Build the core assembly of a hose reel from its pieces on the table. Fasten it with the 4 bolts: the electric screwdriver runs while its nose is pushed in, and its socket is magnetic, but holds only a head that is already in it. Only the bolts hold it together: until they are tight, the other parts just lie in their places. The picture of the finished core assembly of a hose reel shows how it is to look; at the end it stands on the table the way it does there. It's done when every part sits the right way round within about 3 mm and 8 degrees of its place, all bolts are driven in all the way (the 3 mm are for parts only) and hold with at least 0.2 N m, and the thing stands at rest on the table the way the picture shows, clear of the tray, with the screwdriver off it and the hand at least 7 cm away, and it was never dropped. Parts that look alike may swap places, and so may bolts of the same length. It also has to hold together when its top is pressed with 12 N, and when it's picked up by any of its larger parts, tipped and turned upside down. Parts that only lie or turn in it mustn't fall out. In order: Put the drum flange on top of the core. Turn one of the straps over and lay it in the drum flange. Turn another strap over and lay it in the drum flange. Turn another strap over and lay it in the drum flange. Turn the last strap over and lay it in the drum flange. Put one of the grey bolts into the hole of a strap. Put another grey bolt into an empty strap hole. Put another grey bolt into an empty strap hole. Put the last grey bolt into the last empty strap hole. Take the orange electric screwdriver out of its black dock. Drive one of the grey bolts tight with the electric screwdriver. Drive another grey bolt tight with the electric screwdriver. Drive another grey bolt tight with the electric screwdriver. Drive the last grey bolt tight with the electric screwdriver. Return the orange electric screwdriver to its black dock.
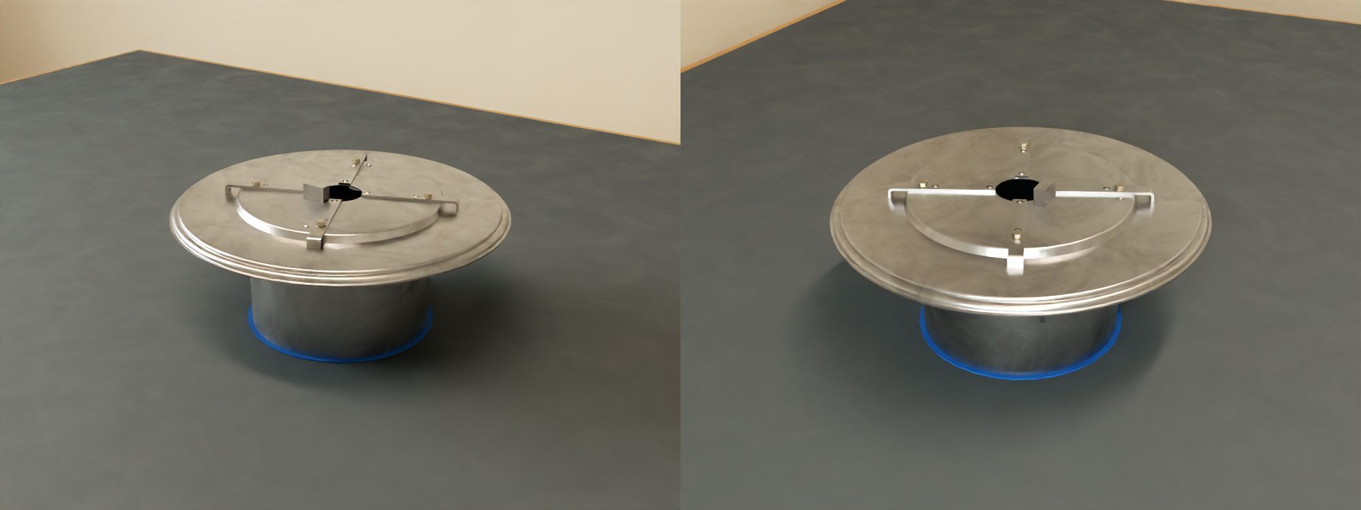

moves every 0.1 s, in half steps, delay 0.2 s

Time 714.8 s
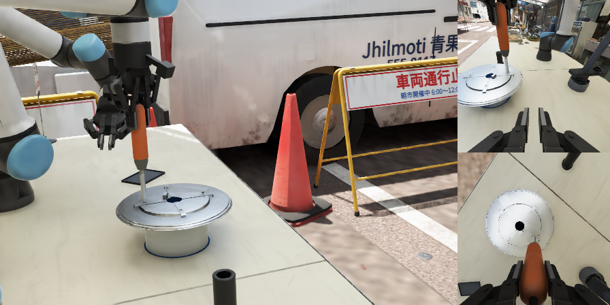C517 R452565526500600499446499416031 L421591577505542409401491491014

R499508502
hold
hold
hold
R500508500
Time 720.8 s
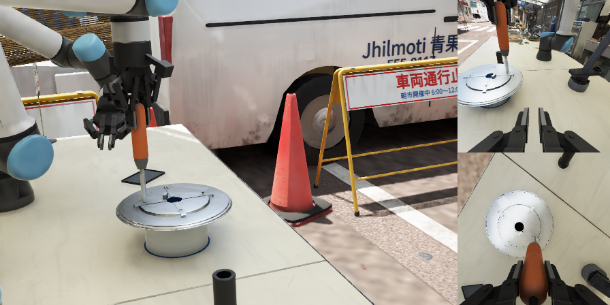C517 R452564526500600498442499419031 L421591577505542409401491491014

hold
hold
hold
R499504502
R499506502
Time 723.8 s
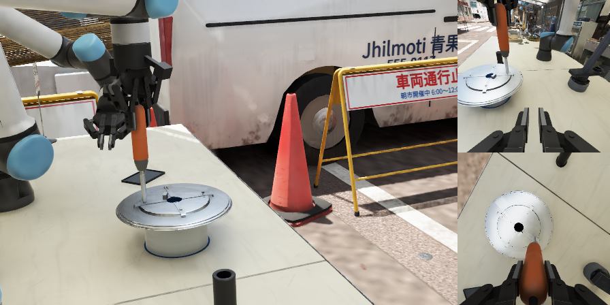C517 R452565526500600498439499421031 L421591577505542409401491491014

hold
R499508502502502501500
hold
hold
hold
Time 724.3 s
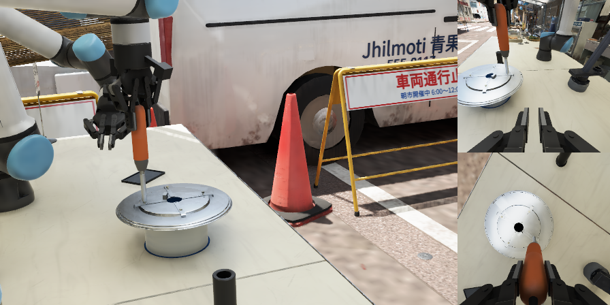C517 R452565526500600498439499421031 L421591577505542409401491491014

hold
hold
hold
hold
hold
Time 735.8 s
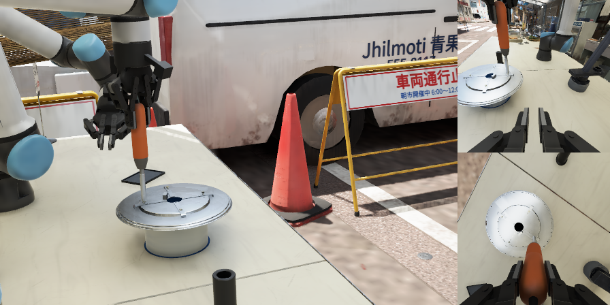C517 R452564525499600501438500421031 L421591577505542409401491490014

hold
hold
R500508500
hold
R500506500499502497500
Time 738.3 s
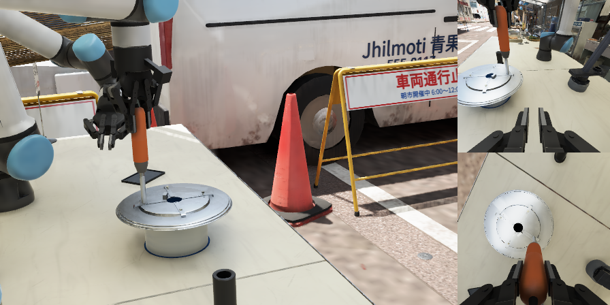C517 R452566525499600501436500423031 L421591577505542409401491491014

hold
R501508498
hold
hold
R500508500499502497500
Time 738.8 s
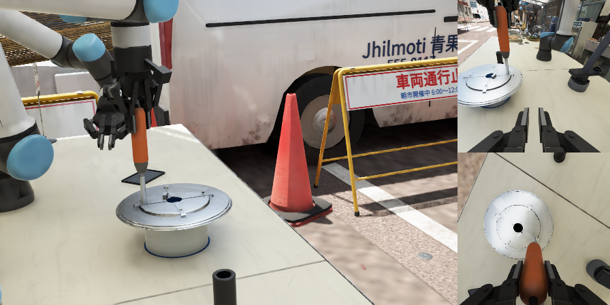C517 R452566525499600501435500424031 L421591577505542409401491491014

hold
R501508498
hold
hold
R500506500498502499500
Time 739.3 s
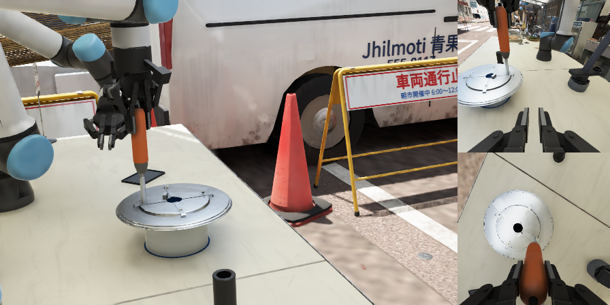C517 R452566525500600501435500424031 L421591577505542409401491491014

R500498500500500500500
hold
R500504500500500500500
hold
hold
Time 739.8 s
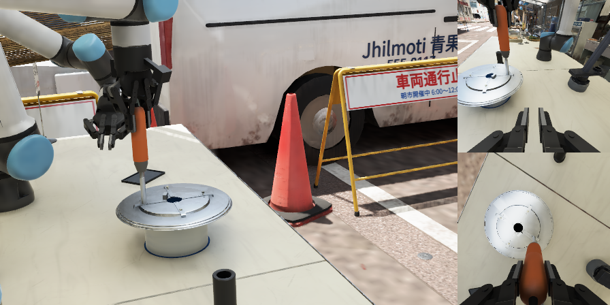C517 R452566525499600501435501424031 L421591577505542409401491491014

hold
hold
hold
hold
hold
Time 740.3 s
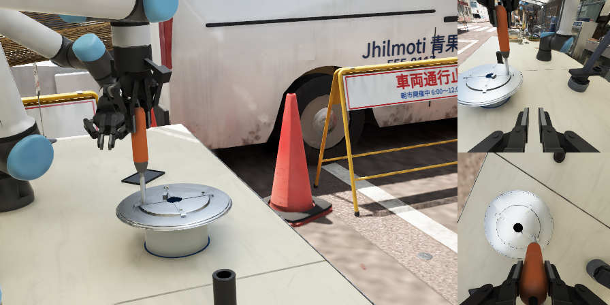C517 R452566525499600501435500424031 L421591577505542409401491490014

hold
hold
hold
hold
hold
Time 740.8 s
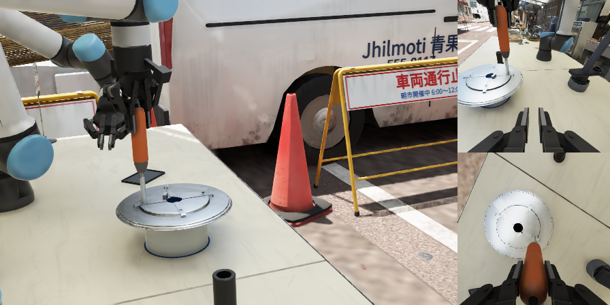C517 R452566525499600501435500424031 L421591577505542409401491490014

hold
hold
R500502500
R500498500
R498494499
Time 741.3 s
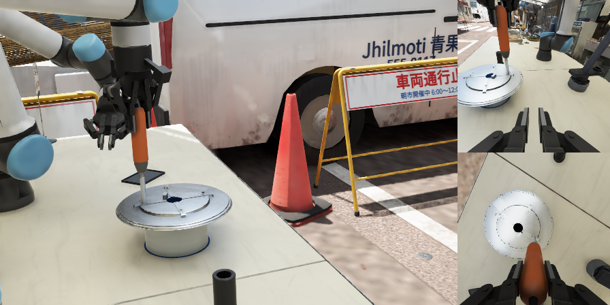C517 R452566525499600501435500424031 L421591577505542409401491490014

R498484499
R502472501
R511470516
R521478537
R531488560
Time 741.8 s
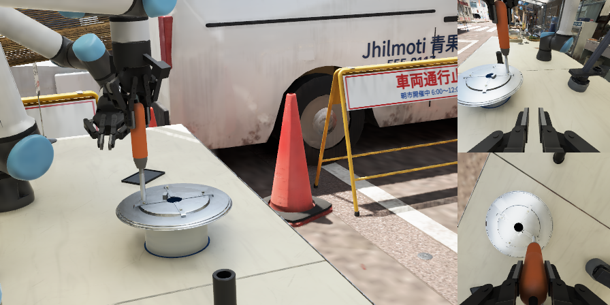C517 R452563525500600501435501424031 L421591577505542409401491491014

R538496574
R538502571
R534506562
R521508537
R508508514
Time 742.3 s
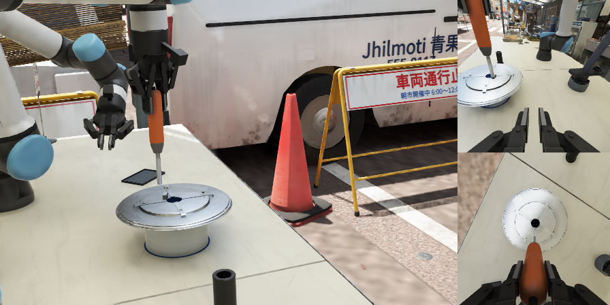C517 R460560541499600500435500424031 L421591577505542410401491491014

R500504504
R499504502
hold
R499500497
hold
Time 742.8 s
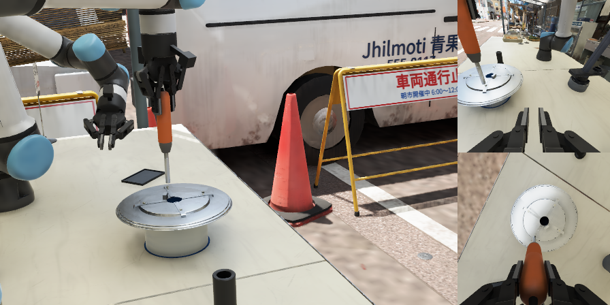C517 R462562547499600501435501424031 L421591577505542410401491490014

hold
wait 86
R500502500
R499506497
R499510497
R500508500
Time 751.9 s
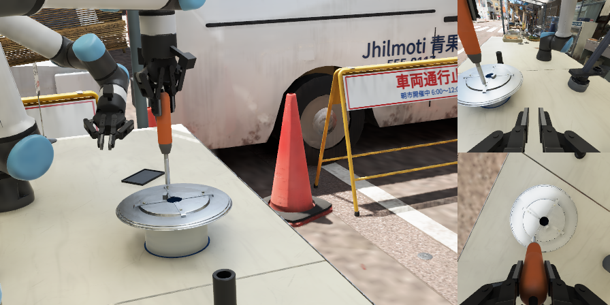C517 R462563546499600501435501424031 L421591577505542409401491491014

R502508501500502500500
hold
R500506500
hold
R500506500
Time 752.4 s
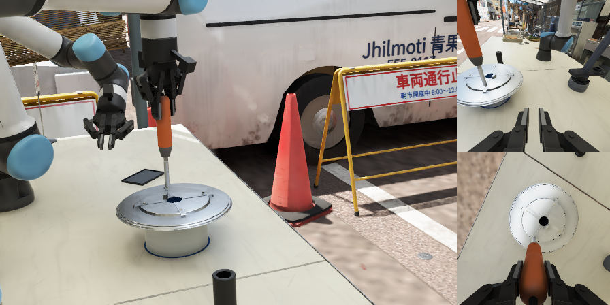C517 R462564546499600501434500424031 L421591577505542409401491491014

R500508500
R500508500500502500500
hold
R500508500
hold
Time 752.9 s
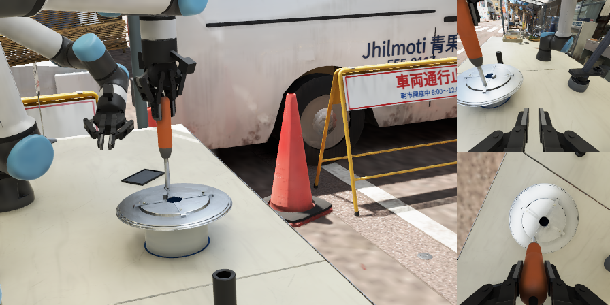C517 R462565546499600501434500425031 L421591577505542409401491491014

R500508500
R500508500
R500510500500502500500
hold
hold
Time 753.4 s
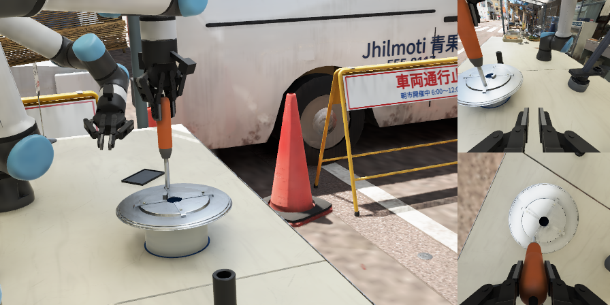C517 R462565546499600501434500425031 L421591577505542409401491491014

hold
hold
hold
R500510500500502500500
hold
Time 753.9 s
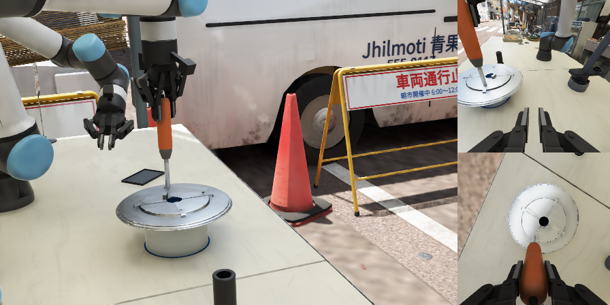C517 R462566546499600501433500425031 L421591577505542409401491491014

hold
hold
R498510499
hold
R500508500500502500500
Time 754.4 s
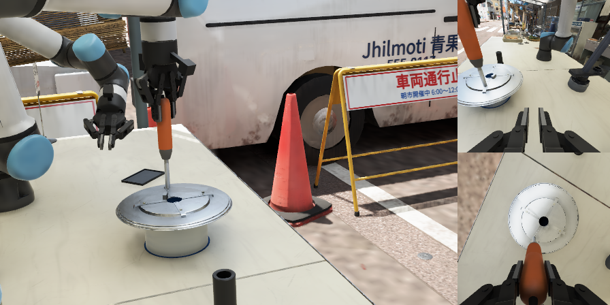C517 R462566546499600501433500426031 L421591577505542409401491491014

R500508500
R500510500
hold
hold
hold
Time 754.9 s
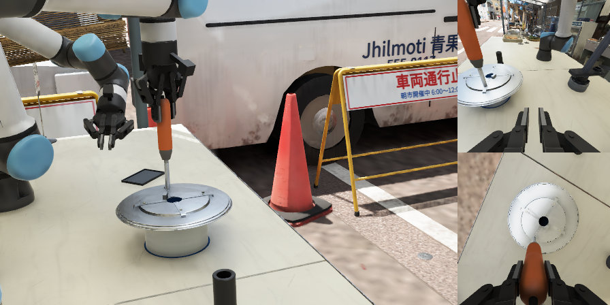C517 R462566546499600501432500427031 L421591577505542409401491491014

R500510500500502500500
hold
hold
hold
hold
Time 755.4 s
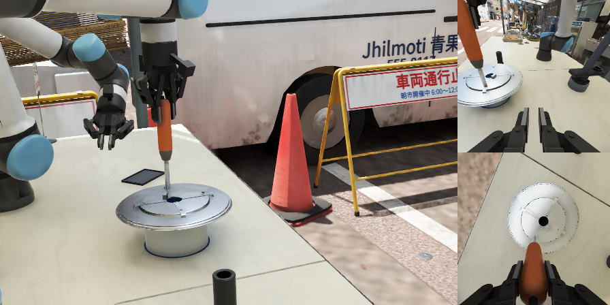C517 R462566546499600501432500427031 L421591577505542409401491491014

hold
R500510500500502500500
hold
R500498500500500500500
hold
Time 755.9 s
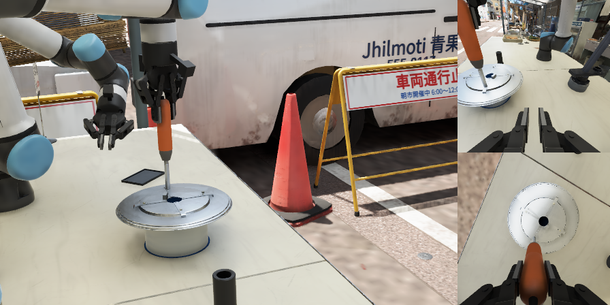C517 R462567546499600501432500427031 L421591577505542409401491491014

hold
hold
hold
hold
hold
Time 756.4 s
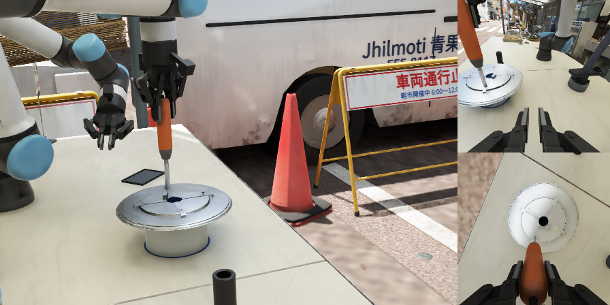C517 R462566546499600501432500427031 L421591577505542409401491491014

hold
hold
hold
hold
hold
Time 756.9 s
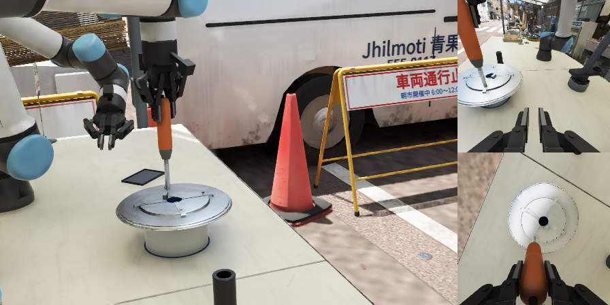C517 R462566546499600501432500427031 L421591577505542409401491491014

hold
hold
hold
hold
hold
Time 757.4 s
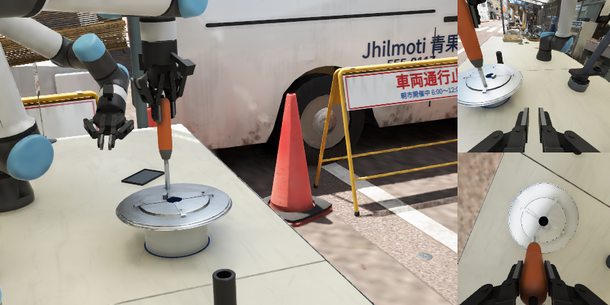C517 R462566546499600501432500427031 L421591577505542409401491491014

R500502500
R500496500
R501490498
R503478499
R510470495
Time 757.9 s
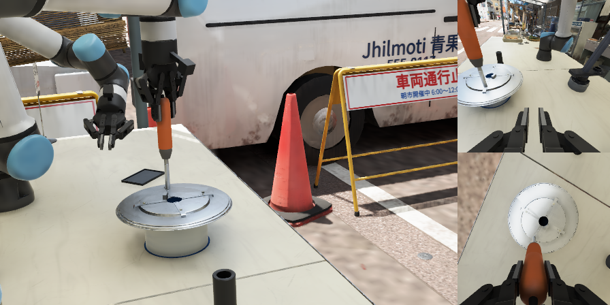C517 R462566546499600501432500427031 L421591577505542409401491491014

R525474490
R547482478
R568492465
R575498460
R566500466
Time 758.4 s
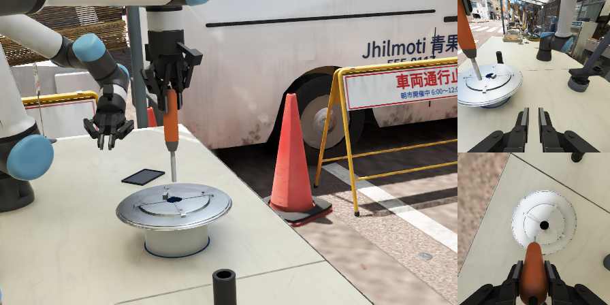C517 R468560543499600501432500427031 L421591577505542409401491491014

R547500478
R525504487
R509506494
R499506497
R498504499
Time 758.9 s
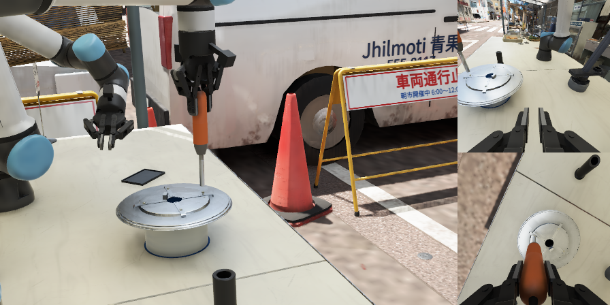C517 R483561536499600501432500427031 L421591577505542409401491490014

R498502499
hold
hold
hold
hold
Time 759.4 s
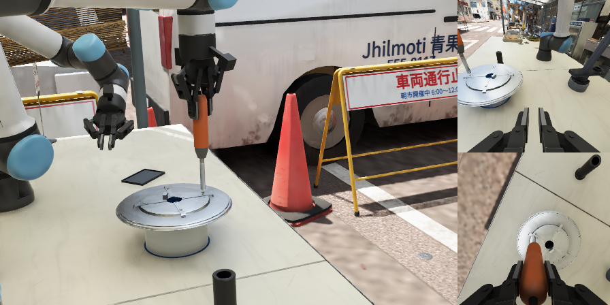C517 R483562535499600501432500427031 L421591577505542409401491491014

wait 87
R500500500
R499504502
R499506502
R500506500500502500500
R500504500
R500504500
R500506500
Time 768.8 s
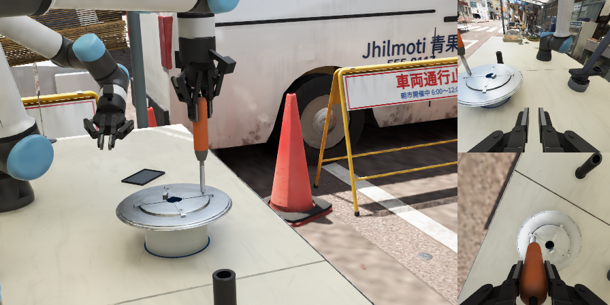C517 R483564535499600501431500427031 L421591577505542409401491491014

R500504500
R500506500
R500508500
hold
R500506500500502500500
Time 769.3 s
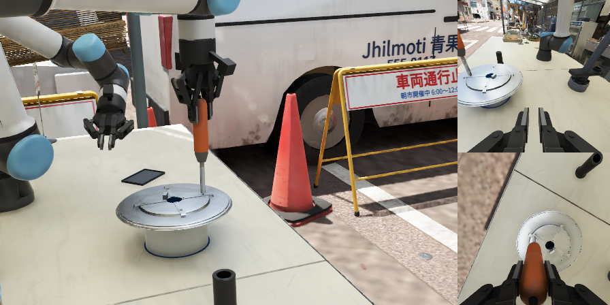C517 R483565535499600501431500427031 L421591577505542409401491491014

R500508500
hold
R500508500
hold
R500508500
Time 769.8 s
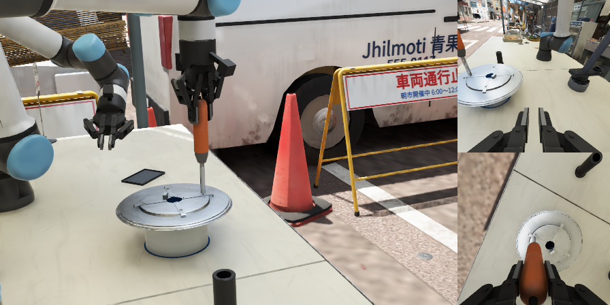C517 R483565535499600501431500428031 L421591577505542409401491491014

hold
R500508500500502500500
hold
R500508500
hold
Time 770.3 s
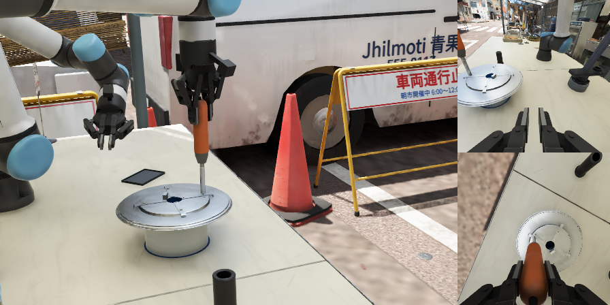C517 R483565536499600501430500429031 L421591577505542409401491491014

R500510500
hold
R500508500501502498500
hold
hold
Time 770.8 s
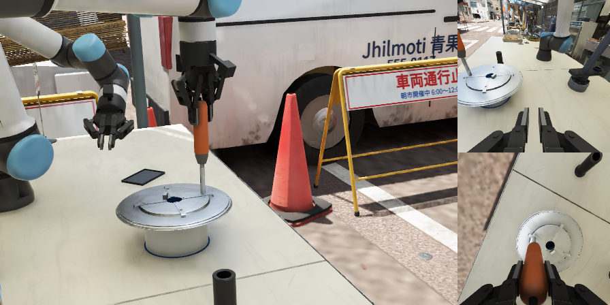C517 R483566536499600501430500429031 L421591577505542409401491491014

R500508500
hold
hold
R500508500
R500508500500502500500
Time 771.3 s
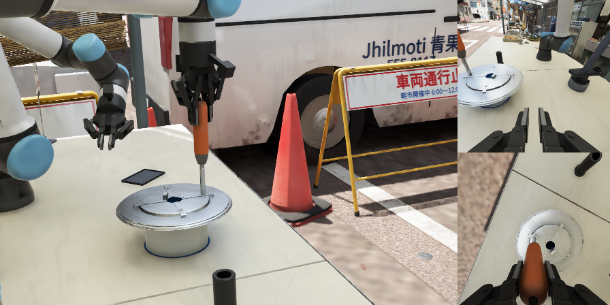C517 R483566535499600501429500429031 L421591577505542409401491491014

hold
hold
R500510500
hold
hold
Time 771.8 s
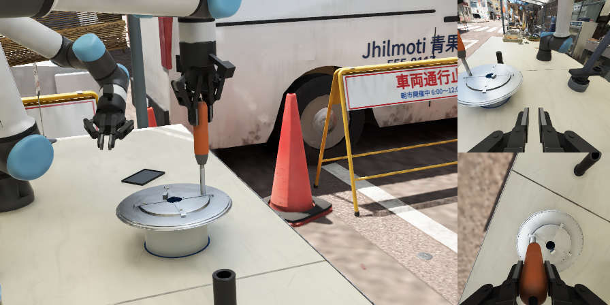C517 R483566536499600501429500430031 L421591577505542409401491491014

R498506499501502498500
R498508499
R500508500
hold
hold
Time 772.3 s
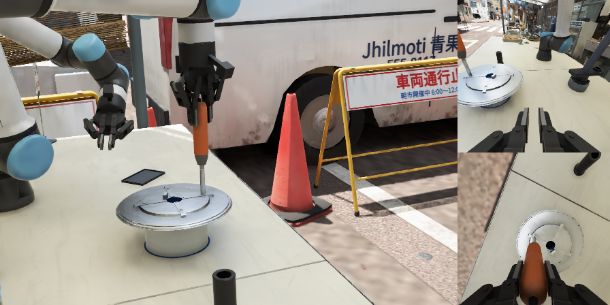C517 R483566535499600501428500430031 L421591577505542409401491490014

hold
R500498500500500500500
hold
hold
hold
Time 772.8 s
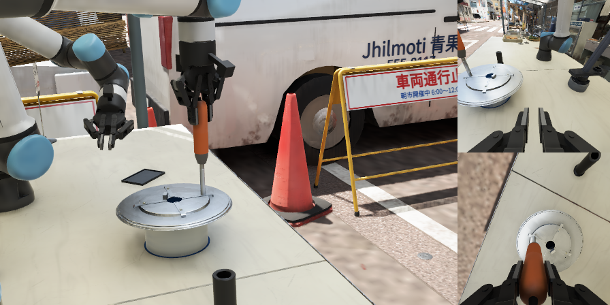C517 R483566536499600501429500430031 L421591577505542409401491491014

hold
hold
hold
hold
hold
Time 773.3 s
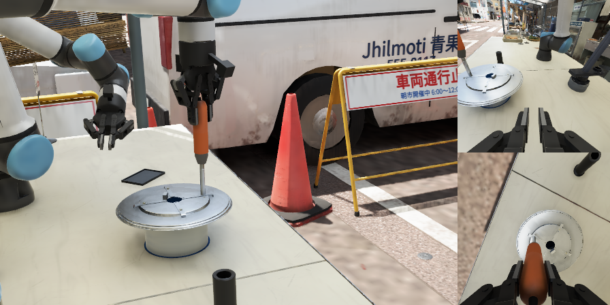C517 R483566536499600501429500430031 L421591577505542409401491491014

hold
hold
hold
hold
hold
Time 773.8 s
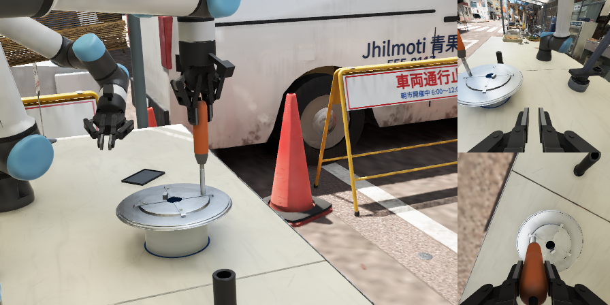C517 R483566536499600501429500430031 L421591577505542409401491491014

hold
hold
hold
hold
hold
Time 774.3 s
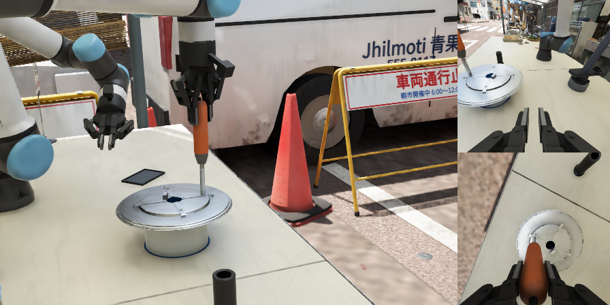C517 R483566536499600501429500430031 L421591577505542409401491491014

hold
hold
hold
hold
hold
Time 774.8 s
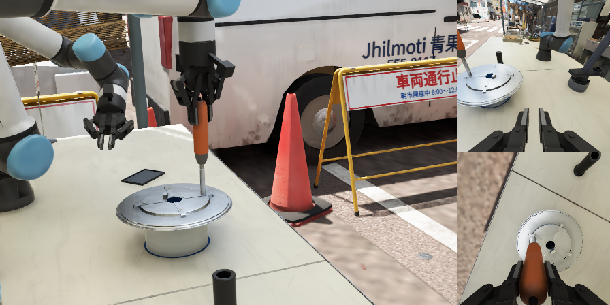C517 R483566536499600501429500430031 L421591577505542409401491491014

hold
hold
hold
hold
hold
